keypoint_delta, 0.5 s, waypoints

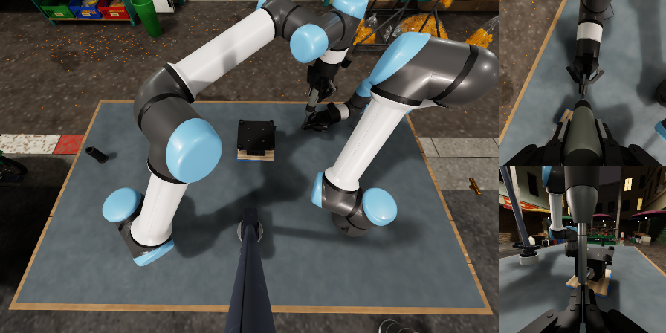R 263 733 553, -93 9 -36, -37 0 93, 2. L 241 532 543, 2 100 1, 46 0 -89, 36. Camera 842, 0 90 43, 100 0 0

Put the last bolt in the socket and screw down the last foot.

R499484500502527506506527498 L500498500496500508504500492
